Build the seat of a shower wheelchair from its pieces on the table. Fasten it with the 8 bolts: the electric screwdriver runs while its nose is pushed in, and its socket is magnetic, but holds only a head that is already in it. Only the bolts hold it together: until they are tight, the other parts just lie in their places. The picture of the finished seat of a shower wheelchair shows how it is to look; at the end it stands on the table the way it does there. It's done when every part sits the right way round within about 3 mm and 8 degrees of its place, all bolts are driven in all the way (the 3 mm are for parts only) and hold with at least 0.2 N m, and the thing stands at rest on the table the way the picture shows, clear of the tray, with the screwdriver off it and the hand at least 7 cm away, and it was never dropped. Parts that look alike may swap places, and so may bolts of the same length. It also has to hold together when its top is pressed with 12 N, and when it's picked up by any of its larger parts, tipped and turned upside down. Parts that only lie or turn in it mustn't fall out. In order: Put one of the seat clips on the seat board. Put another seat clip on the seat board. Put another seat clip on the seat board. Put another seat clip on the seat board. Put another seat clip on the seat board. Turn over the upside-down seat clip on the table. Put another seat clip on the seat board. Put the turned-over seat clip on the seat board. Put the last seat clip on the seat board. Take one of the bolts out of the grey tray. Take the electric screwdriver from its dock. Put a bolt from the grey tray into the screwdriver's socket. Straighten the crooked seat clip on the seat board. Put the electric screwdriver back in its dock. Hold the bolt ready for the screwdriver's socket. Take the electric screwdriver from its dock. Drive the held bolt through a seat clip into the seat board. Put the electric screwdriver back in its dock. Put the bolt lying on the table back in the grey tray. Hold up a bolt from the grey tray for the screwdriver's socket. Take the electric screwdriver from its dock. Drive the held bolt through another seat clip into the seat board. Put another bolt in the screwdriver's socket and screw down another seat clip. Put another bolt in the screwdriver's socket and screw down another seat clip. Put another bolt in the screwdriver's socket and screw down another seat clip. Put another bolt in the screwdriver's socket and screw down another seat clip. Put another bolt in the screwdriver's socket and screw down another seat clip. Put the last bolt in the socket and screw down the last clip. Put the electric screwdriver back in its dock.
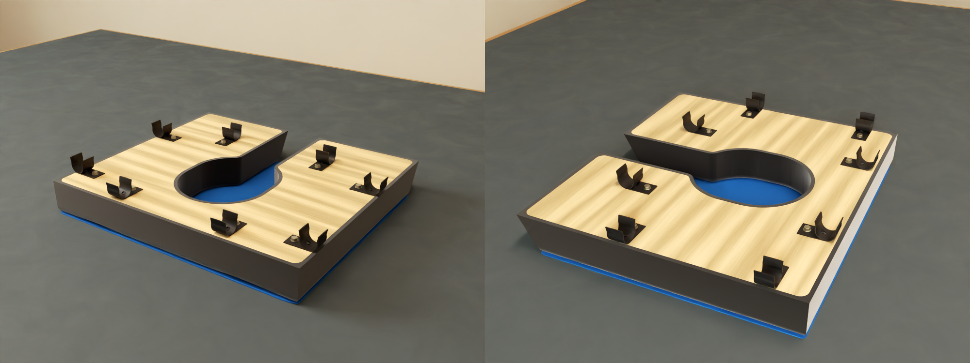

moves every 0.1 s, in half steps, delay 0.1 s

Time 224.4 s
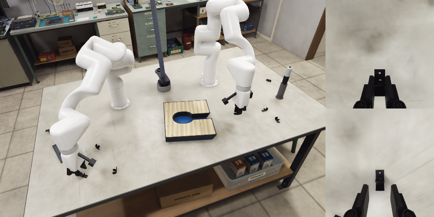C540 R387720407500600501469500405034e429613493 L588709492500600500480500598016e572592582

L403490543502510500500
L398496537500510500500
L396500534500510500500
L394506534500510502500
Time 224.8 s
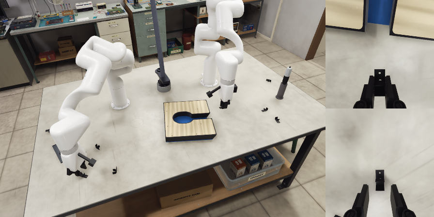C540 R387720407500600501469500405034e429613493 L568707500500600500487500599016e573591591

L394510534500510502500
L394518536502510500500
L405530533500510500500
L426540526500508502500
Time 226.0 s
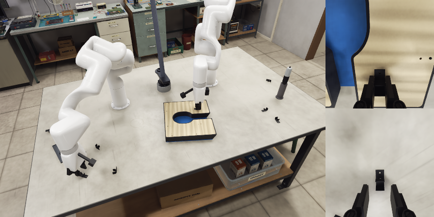C540 R387720407500600500469500405034e429613493 L539717510500600500497500600016e568591587

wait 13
L500500500502502498500
L500502500
L498504500
hold
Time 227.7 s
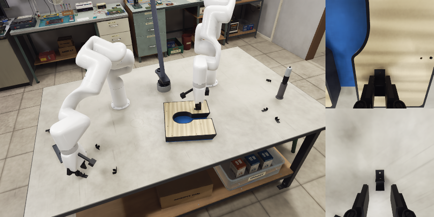C540 R387720407500600500469500405034e429613493 L539718510501600501498499600016e567591586

L500504502
hold
hold
L500504502
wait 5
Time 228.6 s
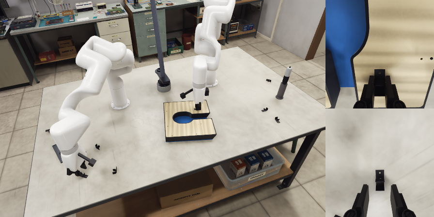C540 R387720407500600500469500405034e429613493 L539718510501600501498499600016e567591586

L500502500
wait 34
R500506500
R500516500500498500500
R500526502
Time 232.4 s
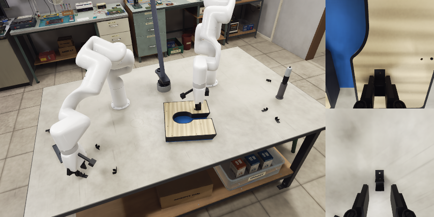C540 R387722407500600500470500405034e429614492 L539718510500600501498499600016e567591586

R500528502500498500500
R498526500e507512491
R498524500
R498518500
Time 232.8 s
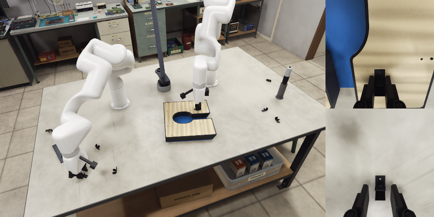C540 R386728407500600501470500404034e430617490 L539718510500600501498499600016e567591586

hold
hold
hold
R498500500500500500475
hold
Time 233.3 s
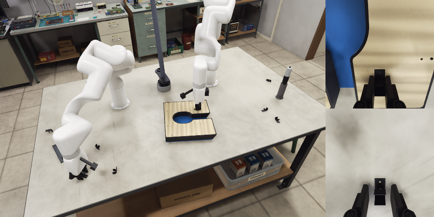C540 R386728407500600500470500404034e430617489 L539718510500600501498499600016e567591586

hold
hold
hold
hold
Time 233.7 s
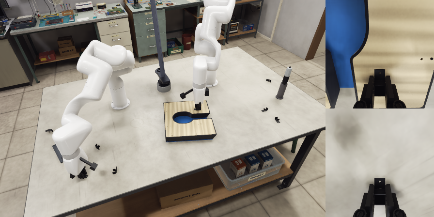C540 R386728407500600500470500404016e430617489 L539718510500600501498499600016e567591586

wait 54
L500502500500500500515
L500502500500500500508
hold
hold
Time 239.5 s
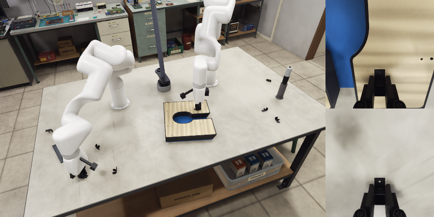C540 R386728407500600500470500404016e430617489 L539718510500600501498499600021e567591585

hold
hold
R502494500 L500494500
R502480500 L500478500
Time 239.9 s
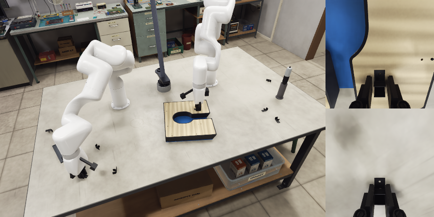C540 R386728407500600501470500404016e430617489 L539718511500600501498499600024e567591586

R511464510 L506462501
R528452530500496500500 L526448500500498500500
R550448551500494500500 L554450501500496500510e538498548
R558446564500494502500 L587462498500494500500
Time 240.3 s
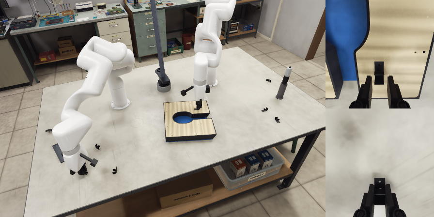C540 R390721411500600500472500404016e431609498 L542710511500600501497499600024e572590594

R563450569500494502500 L609482501502492500500
R568458568502492500500 L613494499502492500500
R575466569502492500500e482454586 L617500502500492500500
R573474569502494500500 L616502506500494500500
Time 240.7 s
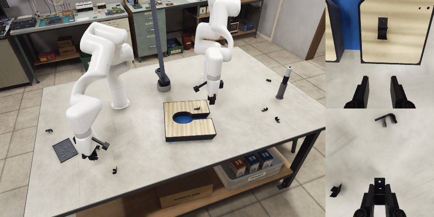C540 R403711425499600499477499403016e429598516 L563707510500600501492499600034e577591600

R577484571502494500500 L616500506500492500500
R577490571502494500500 L615498501500492500500
R583496576502492500500 L615500498500492498500
R579498575500492500500 L611502499500494498500
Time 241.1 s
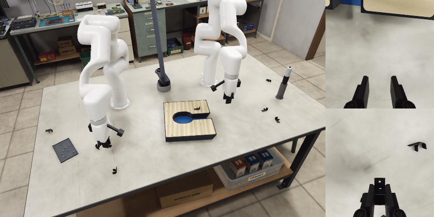C540 R419708439499600500481500402016e415592531 L587707511499600501487499599034e578591600

R576498577500494498500 L611504501498492498500
R577498575502494498500 L613502501498492500500
R573496572502494500500 L609502499500492500500
R575498575502492500500 L609506499500492500500
